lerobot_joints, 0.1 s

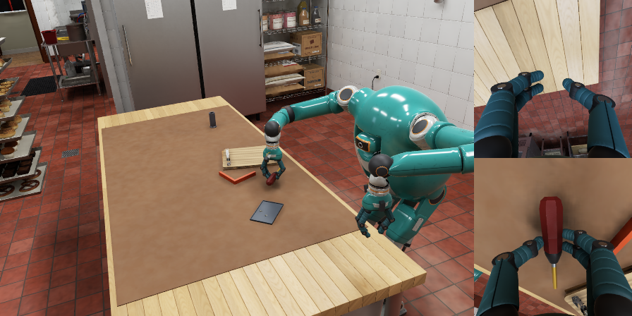R joints 69 60 -41 108 73 -98 100, 488 -221 801, 2 2 -100, 72 -69 1, 24, tips 0 -21 145, 12 20 146, -12 20 146. L joints 69 105 -48 118 -79 80 -161, 411 398 894, 0 0 -100, -96 27 0, 29, tips 0 24 145, 12 -22 146, -12 -23 146. Torso joints 404. Base. Camera 1091 1181 1669, -26 -85 -45, -94 33 -7
{"right_j1.pos": 69.3, "right_j2.pos": 59.9, "right_j3.pos": -41.0, "right_j4.pos": 108.0, "right_j5.pos": 72.6, "right_j6.pos": -98.2, "right_j7.pos": 99.7, "right_grip.pos": 19, "right_thumb_x.pos": 0.0, "right_thumb_y.pos": -21.3, "right_thumb_z.pos": 145.0, "right_index_x.pos": 11.5, "right_index_y.pos": 20.2, "right_index_z.pos": 145.9, "right_middle_x.pos": -11.5, "right_middle_y.pos": 20.0, "right_middle_z.pos": 146.4, "left_j1.pos": 69.3, "left_j2.pos": 104.9, "left_j3.pos": -47.5, "left_j4.pos": 117.6, "left_j5.pos": -79.2, "left_j6.pos": 80.4, "left_j7.pos": -160.7, "left_grip.pos": 23, "left_thumb_x.pos": 0.0, "left_thumb_y.pos": 23.9, "left_thumb_z.pos": 145.5, "left_index_x.pos": 11.5, "left_index_y.pos": -22.3, "left_index_z.pos": 146.4, "left_middle_x.pos": -11.5, "left_middle_y.pos": -22.7, "left_middle_z.pos": 146.4, "t1.pos": 404.1, "forward.pos": 0.0, "left.pos": 0.0, "turn_left.pos": 0.0}

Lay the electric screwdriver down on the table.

{"right_j1.pos": 68.7, "right_j2.pos": 59.8, "right_j3.pos": -41.0, "right_j4.pos": 108.1, "right_j5.pos": 72.1, "right_j6.pos": -97.6, "right_j7.pos": 99.5, "right_grip.pos": 7, "right_thumb_x.pos": 0.0, "right_thumb_y.pos": 0.9, "right_thumb_z.pos": 135.8, "right_index_x.pos": 11.5, "right_index_y.pos": 2.3, "right_index_z.pos": 139.9, "right_middle_x.pos": -11.5, "right_middle_y.pos": 2.0, "right_middle_z.pos": 139.4, "left_j1.pos": 69.2, "left_j2.pos": 104.9, "left_j3.pos": -47.6, "left_j4.pos": 117.5, "left_j5.pos": -79.0, "left_j6.pos": 80.3, "left_j7.pos": -160.8, "left_grip.pos": 23, "left_thumb_x.pos": 0.0, "left_thumb_y.pos": 23.8, "left_thumb_z.pos": 145.5, "left_index_x.pos": 11.5, "left_index_y.pos": -23.2, "left_index_z.pos": 146.3, "left_middle_x.pos": -11.5, "left_middle_y.pos": -22.8, "left_middle_z.pos": 146.4, "t1.pos": 404.1, "forward.pos": 0.0, "left.pos": 0.0, "turn_left.pos": 0.0}
